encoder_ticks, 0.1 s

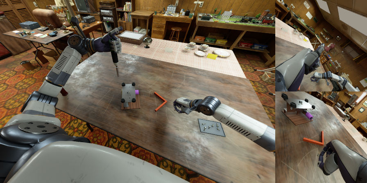R joints 62 45 -84 104 60 -44 22, 522 -93 77, -7 8 -99, 73 68 0, 0, tips 19 41 106, 19 54 108, 7 45 63, -10 43 56, -22 42 51. L joints 30 58 -5 97 136 -63 30, 511 266 453, -26 -96 -2, -96 26 -3, 0, tips 66 -95 79, 22 -35 64, 5 -33 66, -11 -32 66, -28 -42 73. Torso joints 703. Base. Head 22 49. Camera 122 29 651, 60 24 -76, 37 -93 0
2752,2563,1091,3234,2728,1544,2303,0,19,41,106,19,54,108,7,45,63,-10,43,56,-22,42,51,2384,2705,1992,3148,3595,1333,2393,0,66,-95,79,22,-35,64,5,-33,66,-11,-32,66,-28,-42,73,703,0,0,2048,2298,2610

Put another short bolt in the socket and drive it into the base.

2752,2567,1115,3198,2873,1571,2257,0,21,56,96,23,38,96,7,45,63,-10,43,56,-21,42,51,2387,2707,1991,3149,3593,1332,2394,0,64,-96,80,22,-39,59,5,-38,61,-11,-35,61,-28,-41,72,703,0,0,2048,2297,2610
